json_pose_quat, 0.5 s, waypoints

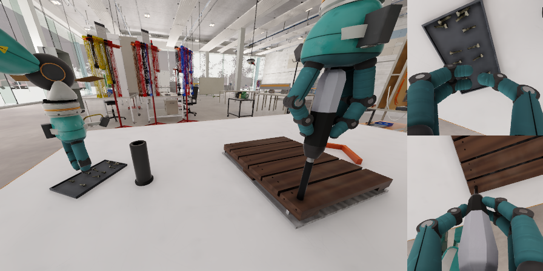R 387 -202 186, 0 -3 -100, 0 -100 3, 18, tips 0 -17 144, 12 19 146, -12 18 146. L 529 287 37, 0 0 -100, -70 -72 0, 6, tips 0 12 129, 12 -11 131, -12 -11 131. Base. Head -4 20. Camera 195 -7 246, 94 -7 -34, -8 -100 0
{"right": {"position": [0.387, -0.202, 0.186], "rotation": [0.015, 1.000, -0.001, 0.001], "gripper": 0.018, "thumb": [0.000, -0.017, 0.144], "index": [0.012, 0.019, 0.146], "middle": [-0.012, 0.018, 0.146]}, "left": {"position": [0.529, 0.287, 0.037], "rotation": [0.001, 0.927, -0.376, 0.000], "gripper": 0.006, "thumb": [0.000, 0.012, 0.129], "index": [0.012, -0.011, 0.131], "middle": [-0.012, -0.011, 0.131]}, "base": [0.000, 0.000, 0.000], "head": [-0.076, 0.348]}

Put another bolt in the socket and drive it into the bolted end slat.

{"right": {"position": [0.386, -0.203, 0.218], "rotation": [0.013, 1.000, -0.001, 0.000], "gripper": 0.005, "thumb": [0.000, 0.010, 0.130], "index": [0.012, -0.004, 0.137], "middle": [-0.012, -0.005, 0.137]}, "left": {"position": [0.534, 0.282, 0.007], "rotation": [0.001, 0.923, -0.386, 0.000], "thumb": [0.000, 0.013, 0.129], "index": [0.012, -0.012, 0.131], "middle": [-0.012, -0.012, 0.130]}, "head": [-0.074, 0.348]}
